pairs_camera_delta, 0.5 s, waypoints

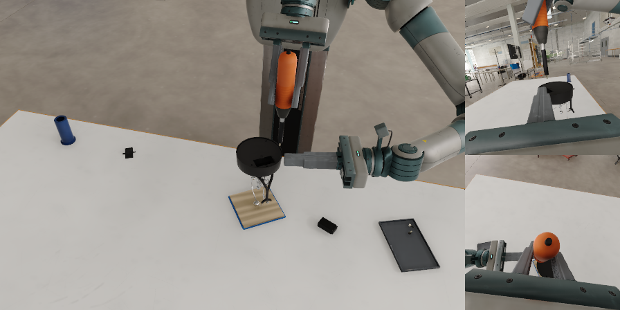R 104 -112 827, -14 98 15, -97 -16 19, 36. L 131 11 933, -100 -2 8, 8 -68 73, 0. Base. Camera 1626, -1 -73 -68

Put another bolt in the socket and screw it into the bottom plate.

R: position x=-25 y=-24 z=+68 rotation rx=+0.5 ry=+0.0 rz=+0.3 grip=-10 | L: position x=-13 y=-21 z=+25 rotation rx=+0.1 ry=+0.0 rz=+0.1 grip=+1
